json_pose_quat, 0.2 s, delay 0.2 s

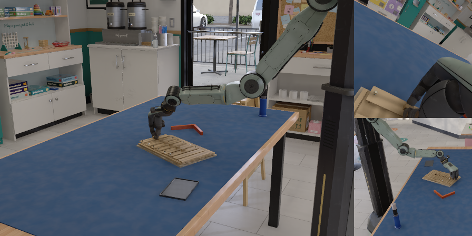R 636 421 38, 10 2 -99, 99 5 10, 0, tips 20 45 148, 22 68 149, 8 52 86, -13 48 76. Base. Camera -989 1131 637, 86 -43 -28, -45 -89 -1
{"arm": {"position": [0.636, 0.421, 0.038], "rotation": [0.030, 0.688, 0.724, 0.043], "gripper": 0.000, "thumb": [0.020, 0.045, 0.148], "index": [0.022, 0.068, 0.149], "middle": [0.008, 0.052, 0.086], "ring": [-0.013, 0.048, 0.076]}, "base": [0.000, 0.000, 0.000]}

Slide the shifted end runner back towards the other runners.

{"arm": {"position": [0.636, 0.421, 0.044], "thumb": [0.021, 0.055, 0.145], "index": [0.024, 0.059, 0.146], "middle": [0.008, 0.052, 0.080], "ring": [-0.013, 0.049, 0.071]}}
